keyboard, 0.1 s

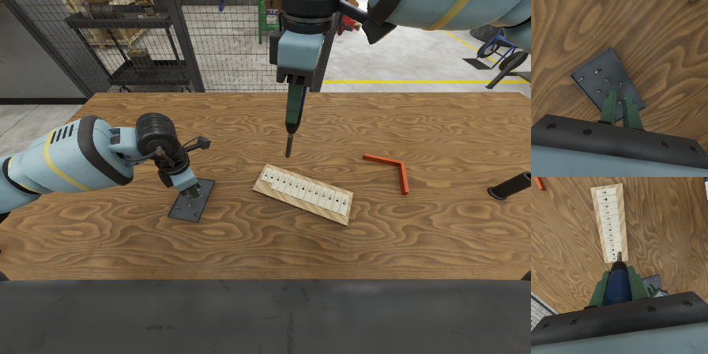R 53 195 287, 0 100 0, -29 0 -96, 28. L -210 447 263, 1 100 0, 57 0 -82, 12. Base. Head 0 55. Camera 1259, 0 82 57, 100 0 0

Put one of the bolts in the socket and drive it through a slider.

R> x28
